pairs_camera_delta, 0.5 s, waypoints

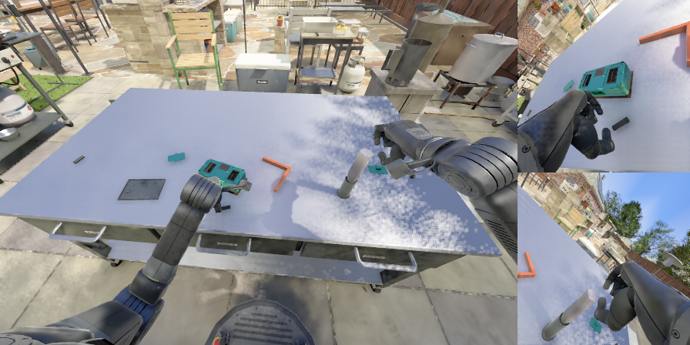R 312 -59 499, 5 24 97, -13 -96 24, 7, tips 18 31 106, 18 64 108, 7 44 74, -10 40 66, -21 39 60. L -137 97 638, 0 66 75, 24 73 -65, 16, tips 17 -25 106, 17 -69 108, 6 -43 75, -10 -40 66, -21 -39 59. Base. Head 6 45. Camera 593, -1 -66 -75

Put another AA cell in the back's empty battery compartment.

R: position x=+0 y=+0 z=+0 rotation rx=+0.0 ry=+0.1 rz=-0.1 grip=+1 thumb thumb_x=+0 thumb_y=+0 thumb_z=+0 index index_x=+1 index_y=+0 index_z=+0 middle middle_x=+0 middle_y=+0 middle_z=+0 ring ring_x=+0 ring_y=+0 ring_z=-1 little little_x=+0 little_y=+0 little_z=+0 | L: position x=+0 y=+33 z=+40 rotation rx=+0.0 ry=+0.1 rz=-0.6 grip=+1 thumb thumb_x=+0 thumb_y=+0 thumb_z=+0 index index_x=-1 index_y=+1 index_z=+0 middle middle_x=+0 middle_y=+0 middle_z=+0 ring ring_x=+0 ring_y=+0 ring_z=+1 little little_x=+0 little_y=+0 little_z=+1 | base forward=+0 left=+0 turn_left=+0.0
